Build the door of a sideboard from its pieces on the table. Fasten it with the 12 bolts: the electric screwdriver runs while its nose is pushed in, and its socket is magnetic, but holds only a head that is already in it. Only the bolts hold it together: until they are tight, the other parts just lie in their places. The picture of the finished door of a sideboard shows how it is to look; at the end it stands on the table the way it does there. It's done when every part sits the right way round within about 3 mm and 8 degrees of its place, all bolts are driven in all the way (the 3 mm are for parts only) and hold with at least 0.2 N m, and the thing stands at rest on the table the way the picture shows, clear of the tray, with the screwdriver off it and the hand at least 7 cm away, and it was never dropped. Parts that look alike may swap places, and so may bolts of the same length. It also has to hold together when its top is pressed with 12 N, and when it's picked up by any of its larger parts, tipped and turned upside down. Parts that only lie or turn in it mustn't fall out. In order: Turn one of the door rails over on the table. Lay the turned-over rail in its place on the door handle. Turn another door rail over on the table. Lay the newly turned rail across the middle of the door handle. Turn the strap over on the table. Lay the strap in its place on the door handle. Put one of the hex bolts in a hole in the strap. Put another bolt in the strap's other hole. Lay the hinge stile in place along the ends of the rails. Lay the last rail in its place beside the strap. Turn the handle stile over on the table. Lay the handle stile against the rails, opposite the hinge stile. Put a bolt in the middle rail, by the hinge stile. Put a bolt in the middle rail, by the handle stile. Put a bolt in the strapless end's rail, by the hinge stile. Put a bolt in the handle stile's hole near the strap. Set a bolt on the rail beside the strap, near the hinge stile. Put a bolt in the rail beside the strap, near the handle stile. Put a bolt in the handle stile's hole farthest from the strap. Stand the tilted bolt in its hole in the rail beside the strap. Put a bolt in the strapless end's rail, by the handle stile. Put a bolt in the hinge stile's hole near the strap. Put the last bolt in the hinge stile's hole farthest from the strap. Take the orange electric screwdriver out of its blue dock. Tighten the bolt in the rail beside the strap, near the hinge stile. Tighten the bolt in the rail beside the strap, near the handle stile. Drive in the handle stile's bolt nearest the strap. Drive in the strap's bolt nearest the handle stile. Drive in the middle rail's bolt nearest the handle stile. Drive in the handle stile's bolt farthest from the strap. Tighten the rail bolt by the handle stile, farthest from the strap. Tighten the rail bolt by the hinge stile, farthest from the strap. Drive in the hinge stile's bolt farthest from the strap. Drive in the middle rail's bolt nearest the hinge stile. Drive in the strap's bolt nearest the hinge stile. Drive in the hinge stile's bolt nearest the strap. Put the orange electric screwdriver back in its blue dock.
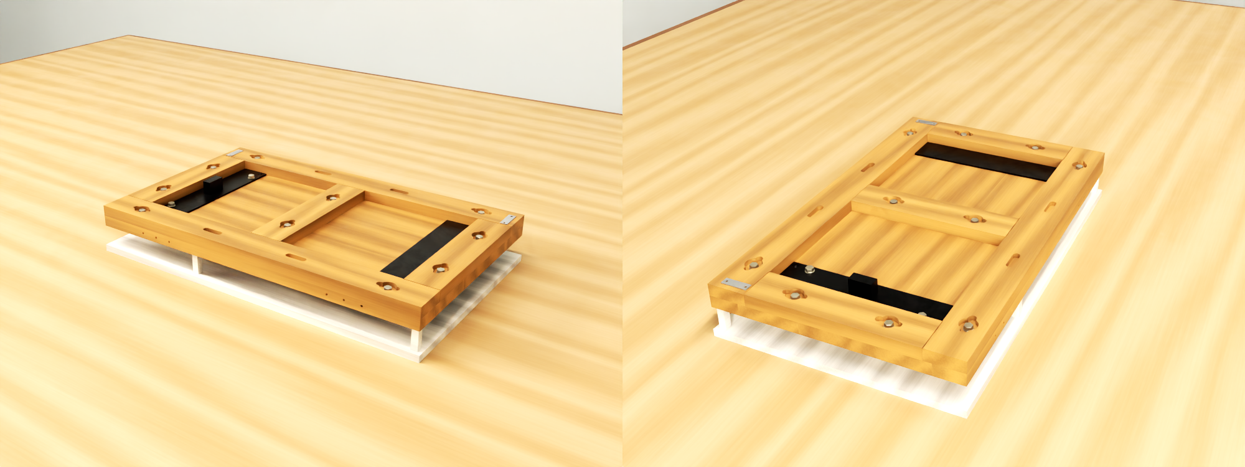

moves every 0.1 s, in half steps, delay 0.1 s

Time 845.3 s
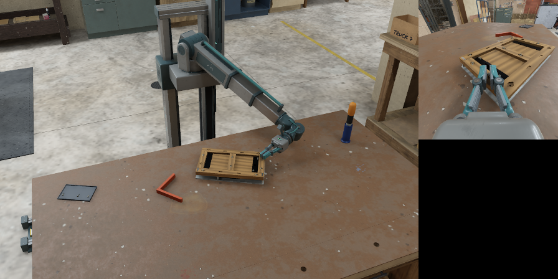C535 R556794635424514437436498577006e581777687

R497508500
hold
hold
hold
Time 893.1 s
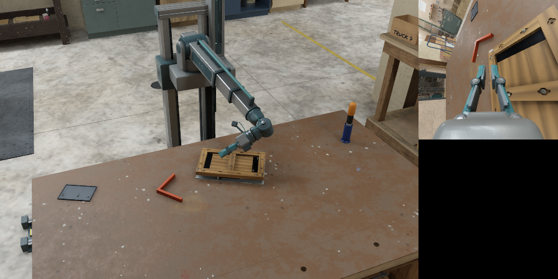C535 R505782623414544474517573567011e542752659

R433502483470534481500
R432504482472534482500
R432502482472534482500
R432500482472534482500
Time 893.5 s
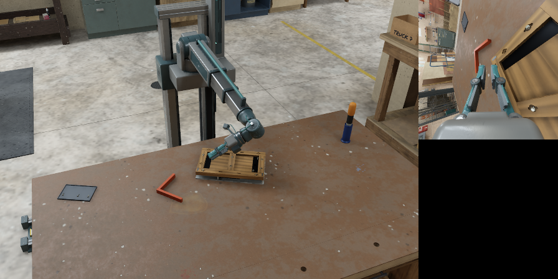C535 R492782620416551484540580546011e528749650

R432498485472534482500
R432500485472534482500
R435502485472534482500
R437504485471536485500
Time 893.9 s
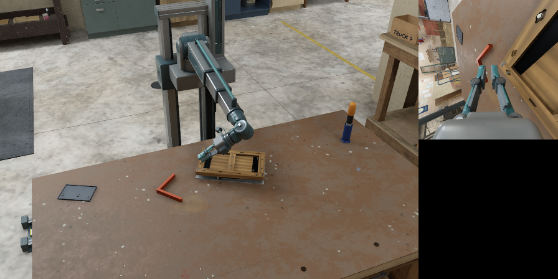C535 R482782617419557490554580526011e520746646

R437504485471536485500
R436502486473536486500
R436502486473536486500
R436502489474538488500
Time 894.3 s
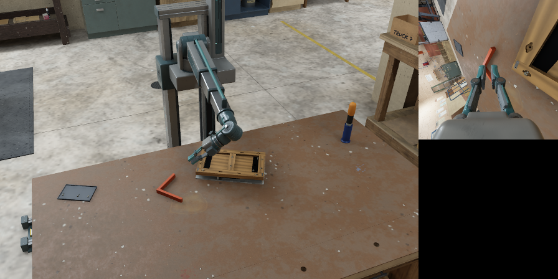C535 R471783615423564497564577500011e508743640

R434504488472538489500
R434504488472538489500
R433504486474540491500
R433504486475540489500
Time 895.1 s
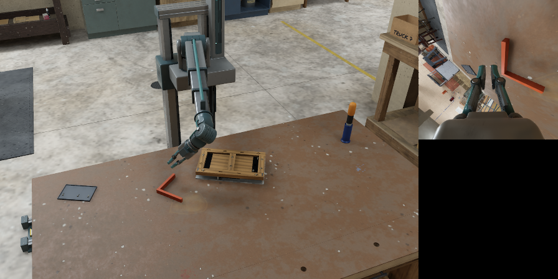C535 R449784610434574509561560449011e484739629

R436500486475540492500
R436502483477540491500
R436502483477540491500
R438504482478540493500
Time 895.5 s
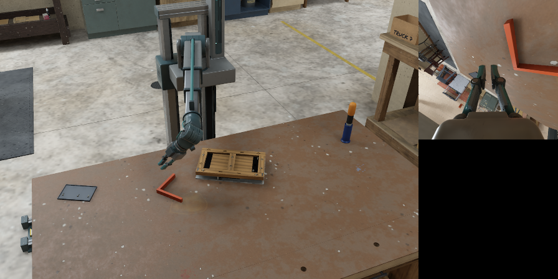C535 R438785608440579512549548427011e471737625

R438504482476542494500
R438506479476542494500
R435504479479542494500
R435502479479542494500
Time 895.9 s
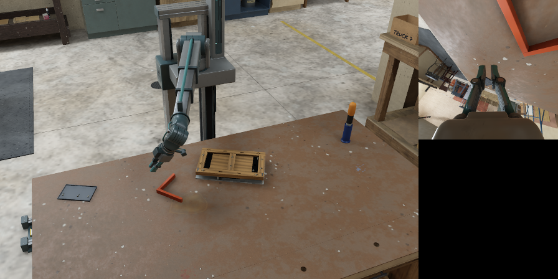C535 R426786604448584515528534410011e455736619

R435498482480544496500
R436498486479544494500
R434500490480544496500
R435500492482542494500
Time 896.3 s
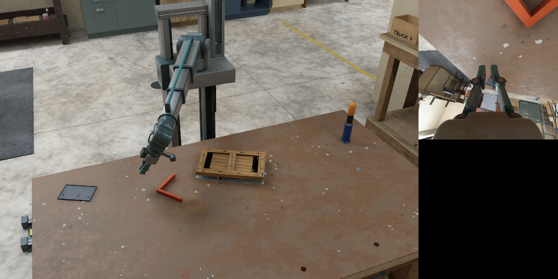C535 R415785601456588517505522403011e442734615

R436502489482544494500
R437502485482544494500
R438504482480544496500
R438504479482544497500
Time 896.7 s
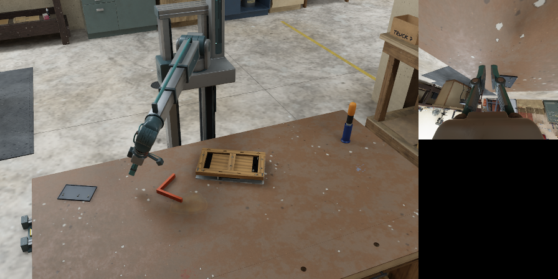C535 R405786599463591518480512403011e429733612

R439504481483544496500
R439506484483544496500
R437506485483544496500
R436506486483544496500
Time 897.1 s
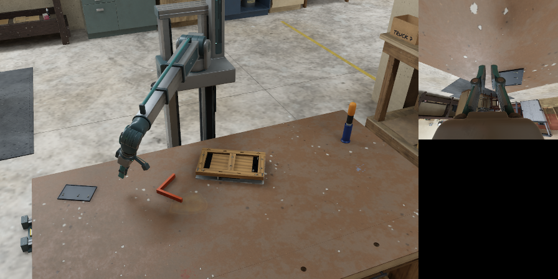C535 R396787596469594518459504409011e419732610

R435506482485546495500
R436508481485546495500
R438510479486546496500
R438510482486546496500
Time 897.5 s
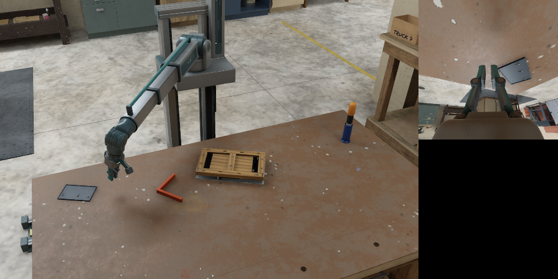C535 R385788593477596516436498423011e405732607

R437512485488546495500
R436512483488546495500
R439514484488546495500
R440514482488546495500
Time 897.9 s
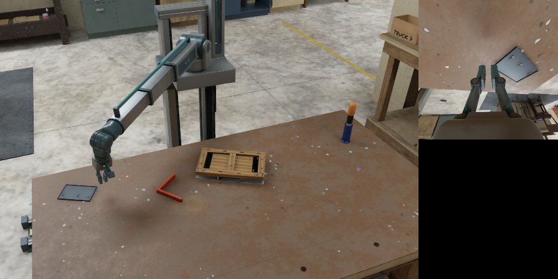C535 R374790590484598514418495443011e392733605

R442514484488546495500
R440514485488546495500
R440514485488546495500
R440514485488546495500
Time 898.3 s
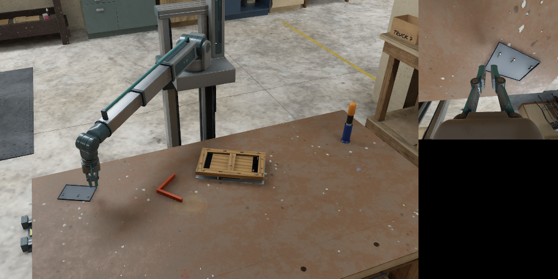C535 R363792587491599510404494471011e376735603

R439512486489546493500
R439514486489546493500
R439518486490544495500
R444526487489542496500
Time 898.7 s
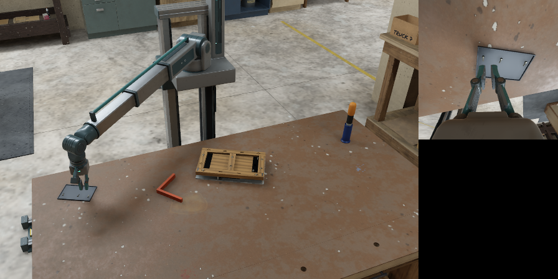C535 R354794584496600506400496495011e367736603

R461536488492532496500
R478540493495520497500
R490532495497508500500
hold
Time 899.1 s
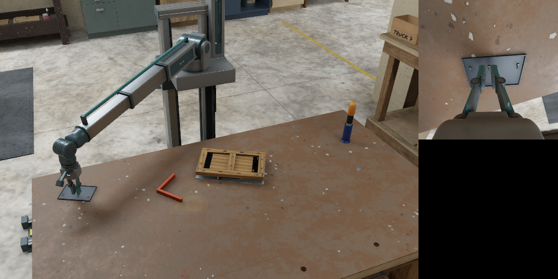C535 R346799582499600501401499516011e358741603

hold
R502500499500500500500
hold
hold
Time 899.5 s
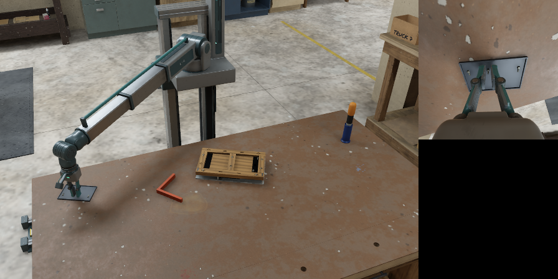C535 R346802582499600501401499517011e358743603

hold
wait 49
R500504500500498500500
R500510500500494500500
R500518500500490500500
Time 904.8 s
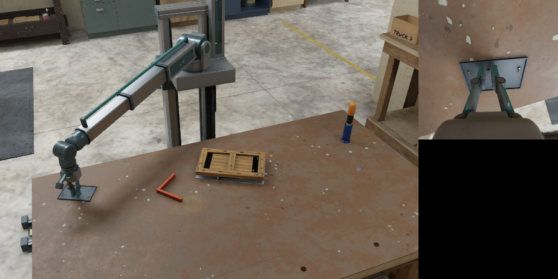C535 R346802582499600501401499516011e358743603

R499520498
R499518498
R499512498
hold
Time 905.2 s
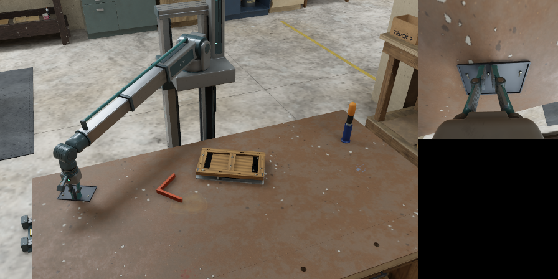C535 R346805582499600501401499512011e358745603

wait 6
R500502500
R500500500
R500498503
hold
R498500504
hold
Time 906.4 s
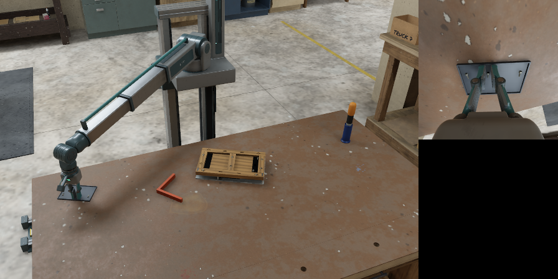C535 R346805582499600501401499512011e358746603

R498504501
hold
R500502500
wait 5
R500502500500500500489
hold
hold
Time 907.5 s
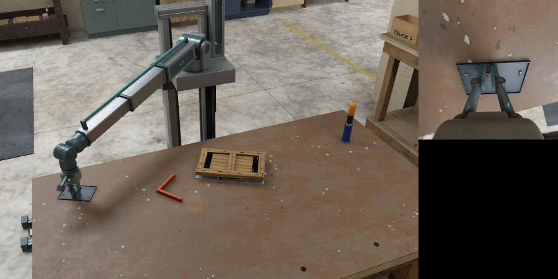C535 R346805582499600500401499512010e358746603

hold
hold
hold
hold
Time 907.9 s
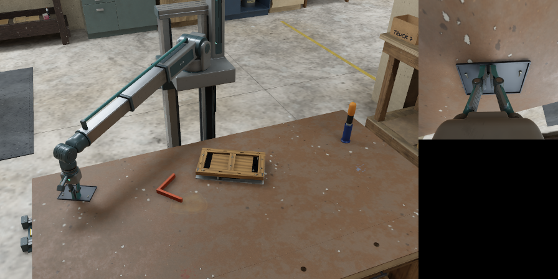C535 R346805582499600501401499512006e358746603

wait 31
R500492500
R502472499
R518456506493496498500
R551458520483490496500
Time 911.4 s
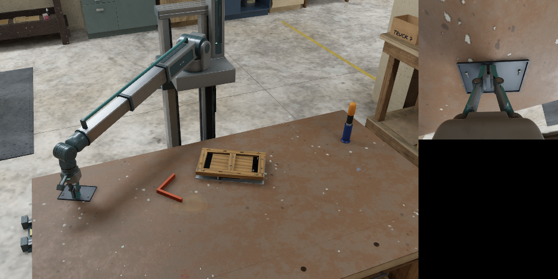C535 R346803582499600500401499512006e358745603

R587470534472486495500
R610482540466482494500
R623488540462480493500
R629488540461478491500
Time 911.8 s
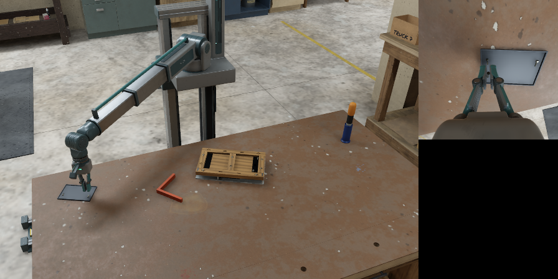C535 R360798588503599485400503504006e368740615

R630486539461478491500
R629484537461478491500
R627484539461478491500
R626488543460480490500
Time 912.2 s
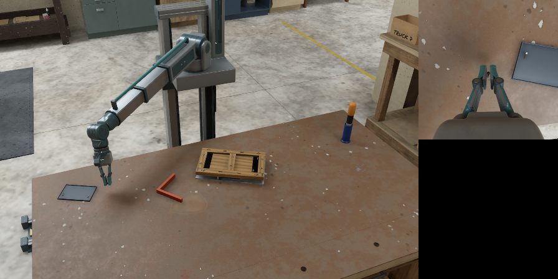C535 R384795595512592462401508487006e388740638

R625488546460480490500
R628488546460480490500
R631486543461478491500
R631486540461478491500
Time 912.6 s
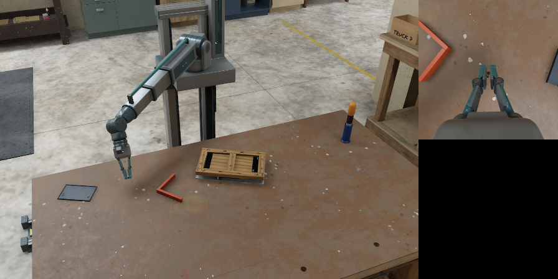C535 R403793602521581446403509475006e399743652

R629486540461478491500
R627488542461478491500
R627488544461478491500
R627488544461478491500
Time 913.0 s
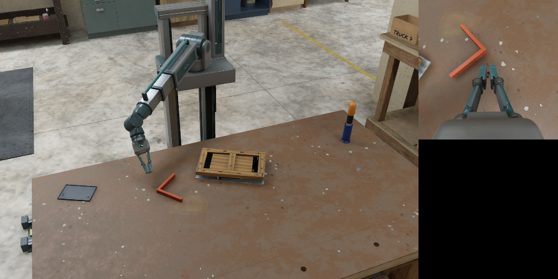C535 R425791609533566433408506461006e414748668

R628488546461478491500
R630488545461478491500
R630486545459478492500
R630484547459478492500
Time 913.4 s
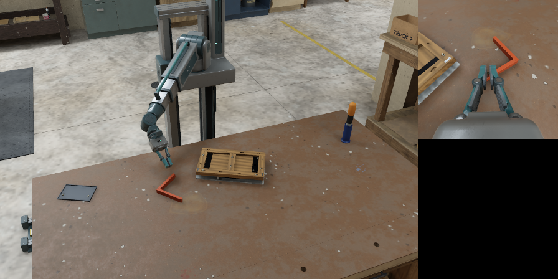C535 R447789617545548424414500449006e428754680

R631484549461478491500
R628484549461478491500
R616492543464480491500
R592506534471484493500
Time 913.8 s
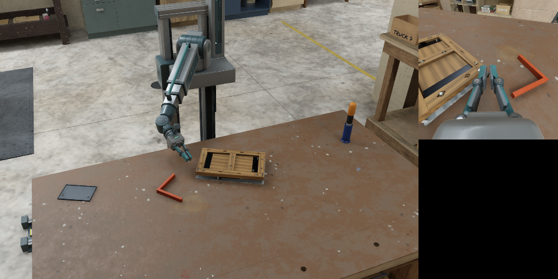C535 R469787626556528422421491440006e441761690

R562524523479488494500
R534538513
R515538505
R504526502
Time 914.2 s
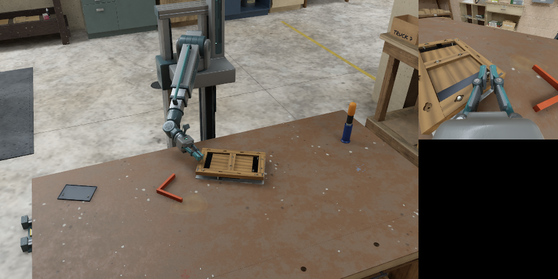C535 R479791630562517423424487436006e448769694

hold
hold
hold
hold
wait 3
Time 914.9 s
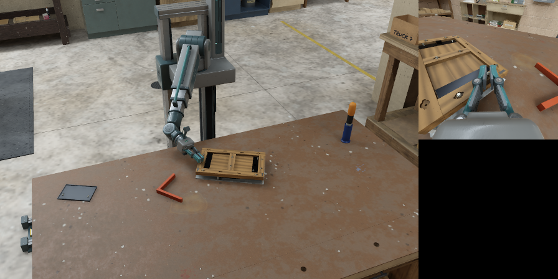C535 R479793630562517423424487436006e448772694

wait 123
R499504498
R499508498499500498500
R499510498
R502510499
hold
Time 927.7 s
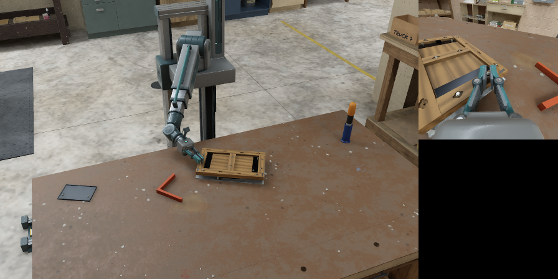C535 R479794630562516423424487436006e448773694

hold
hold
hold
hold
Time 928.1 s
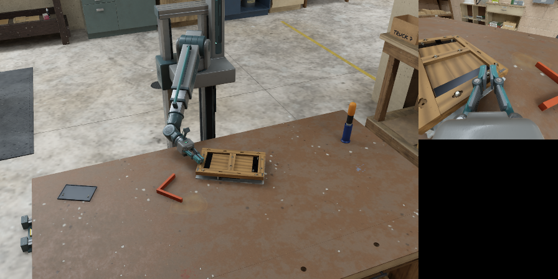C535 R479794630562515423424487436006e448774694

hold
hold
hold
hold
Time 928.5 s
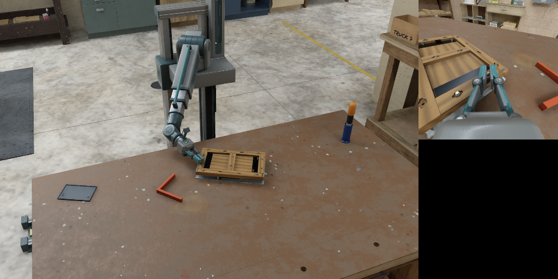C535 R479794630562515423424487436006e448774694

hold
hold
hold
hold
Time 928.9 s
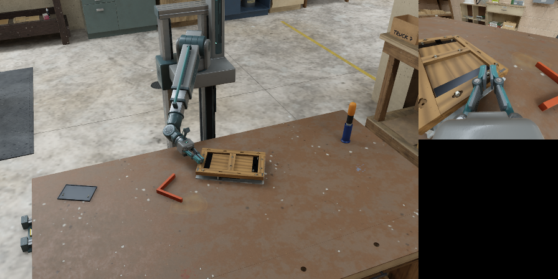C535 R479795629562516423424487436006e448774693

hold
hold
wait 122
R501502502
hold
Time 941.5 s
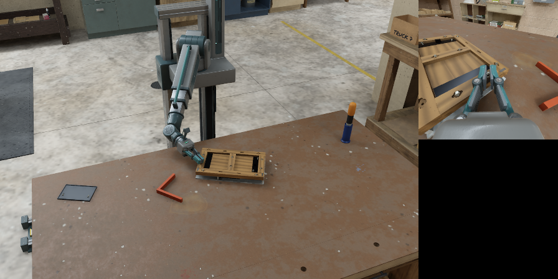C535 R479795629562516423424487436006e448774693

hold
R498500501500500500515
R498500501500500500507
hold
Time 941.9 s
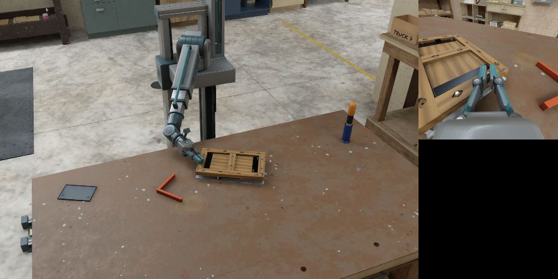C535 R479795630562516423424487436006e449774694

hold
hold
hold
R502492499
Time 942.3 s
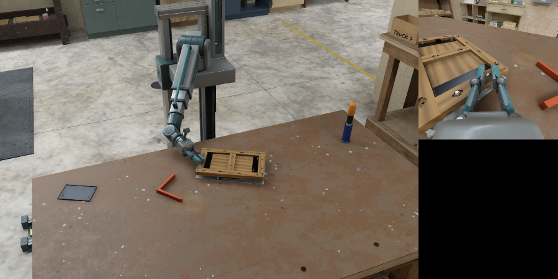C535 R479795630562516423424487436013e448774694

R503476500
R503464500
R500458500
R500468500
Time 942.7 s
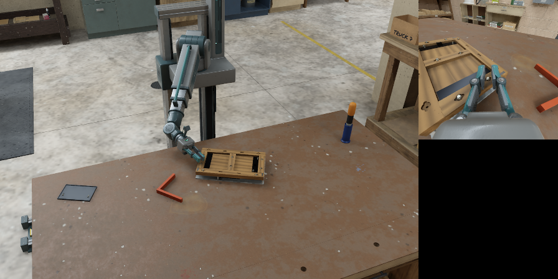C535 R480791630562516423424487436013e449771694

R499480498
hold
hold
hold
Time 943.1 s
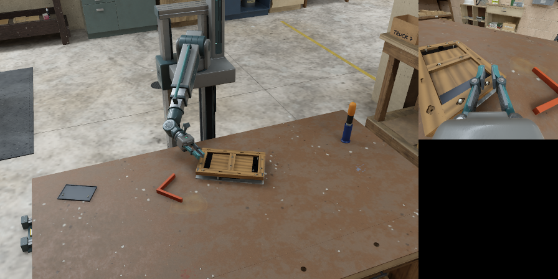C535 R479788630562516423424487436013e449768694

hold
hold
hold
hold
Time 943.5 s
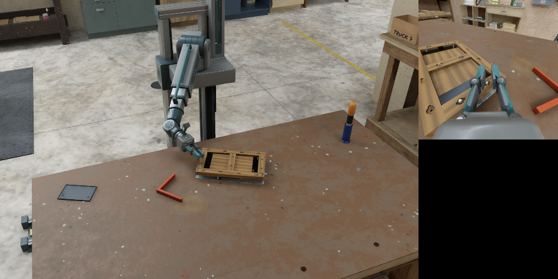C535 R479788629562516423424487436013e449768694

hold
hold
hold
hold
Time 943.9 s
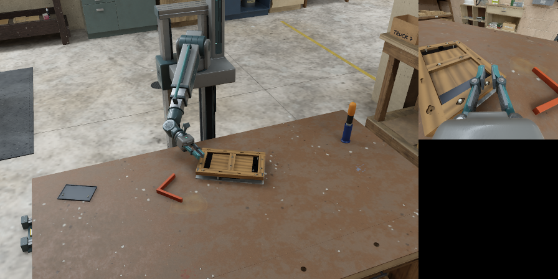C535 R479788630562516423424487436013e449768694

hold
hold
hold
hold
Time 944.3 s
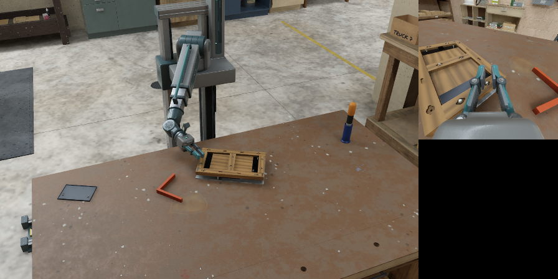C535 R479788630562516423424487436013e449768694

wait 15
R497500500500500500503
R477502491507504502503
R450506482515506503503
R419508469528510505496
R394508462535514507500
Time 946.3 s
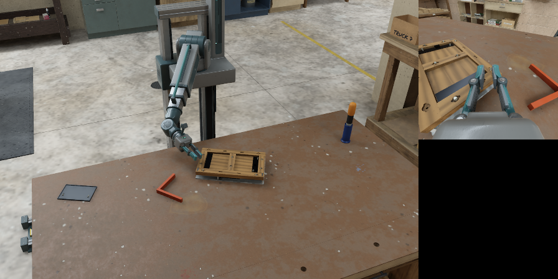C535 R475788628560520423423489437016e447767693

R376508456541518508500
R368510452542518509500
R366510451543518508500
R368510450543518508500
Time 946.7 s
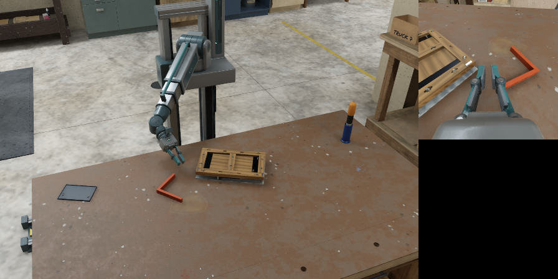C535 R454790620552541425418499443011e434759686

R372508451543520508500
R376508453543520508500
R376510453543520511500
R375512454543518511500
